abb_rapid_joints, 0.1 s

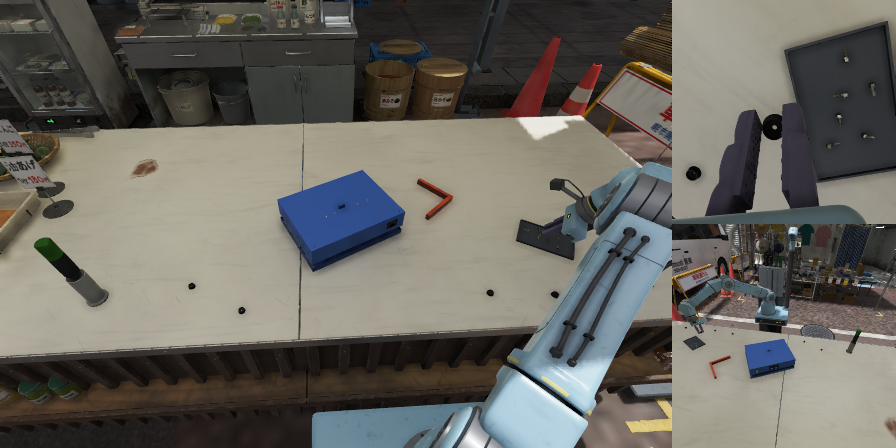R joints 47 61 0 59 8 81 41, 571 -416 88, 28 39 -88, 82 -58 0, 16. Torso joints 476. Base. Camera 20 180 705, 69 -4 -72, -6 -100 0
MoveAbsJ [47.0,61.3,-0.3,59.4,8.1,81.2,41.0], vmax, fine, tool0;
g_MoveTo 16.0;
Set_torso [476.2];
Set_base [0.0,0.0,0.0];

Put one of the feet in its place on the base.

MoveAbsJ [43.5,57.7,0.8,66.1,7.0,79.1,38.3], vmax, fine, tool0;
g_MoveTo 11.2;
